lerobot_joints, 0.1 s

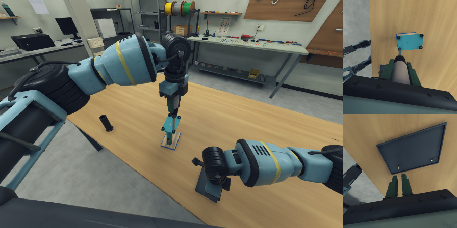R joints 92 33 -101 121 -109 97 26, 315 -166 50, -13 -28 -95, 91 -41 0, 12. L joints 117 14 -81 80 -86 101 -53, 526 36 304, 0 0 -100, 87 -50 0, 32. Torso joints 444. Base. Camera 174 9 601, 72 8 -69, 11 -99 0
{"right_j1.pos": 91.7, "right_j2.pos": 33.2, "right_j3.pos": -101.0, "right_j4.pos": 121.3, "right_j5.pos": -108.6, "right_j6.pos": 97.1, "right_j7.pos": 25.9, "right_grip.pos": 11, "left_j1.pos": 117.5, "left_j2.pos": 13.7, "left_j3.pos": -81.3, "left_j4.pos": 79.7, "left_j5.pos": -86.3, "left_j6.pos": 100.6, "left_j7.pos": -53.3, "left_grip.pos": 29, "t1.pos": 443.7, "forward.pos": 0.0, "left.pos": 0.0, "turn_left.pos": 0.0}

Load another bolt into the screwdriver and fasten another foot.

{"right_j1.pos": 91.7, "right_j2.pos": 33.2, "right_j3.pos": -101.0, "right_j4.pos": 121.2, "right_j5.pos": -108.6, "right_j6.pos": 97.1, "right_j7.pos": 25.9, "right_grip.pos": 11, "left_j1.pos": 116.9, "left_j2.pos": 13.8, "left_j3.pos": -81.6, "left_j4.pos": 79.9, "left_j5.pos": -86.7, "left_j6.pos": 100.1, "left_j7.pos": -53.2, "left_grip.pos": 20, "t1.pos": 443.6, "forward.pos": 0.0, "left.pos": 0.0, "turn_left.pos": 0.0}
